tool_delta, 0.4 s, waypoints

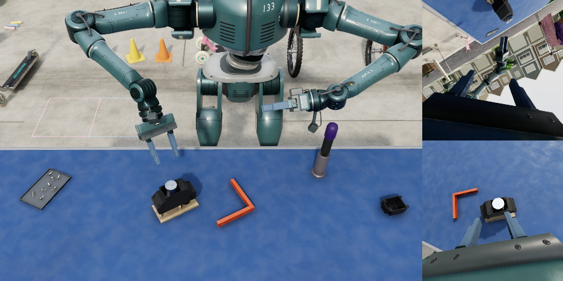R -141 854 759, 30 80 -51, -87 0 -49, 51. L 161 758 868, -98 18 -3, -10 -66 -74, 77. Base. Camera 1035, -1 72 69, 100 1 0

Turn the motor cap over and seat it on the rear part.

R500500500 L512535428520511511500
